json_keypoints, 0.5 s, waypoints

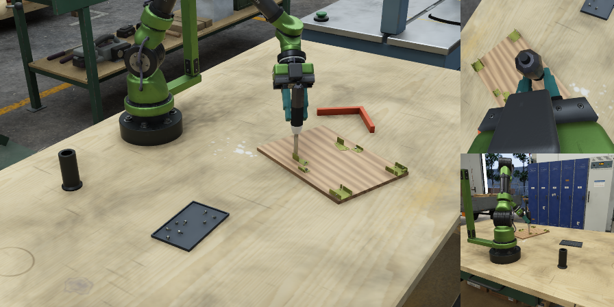R 400 87 882, 42 -50 -76, -77 -64 0, 28. Camera 1064 -1059 1503, -53 70 -48, 80 59 -2
{"arm": {"points": [349.8, 146.7, 973.1, 418.5, 102.0, 882.3, 382.0, 71.3, 882.3]}}

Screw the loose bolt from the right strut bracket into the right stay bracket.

{"arm": {"points": [349.7, 145.8, 969.7, 407.7, 92.4, 878.7, 392.4, 79.5, 878.7]}}
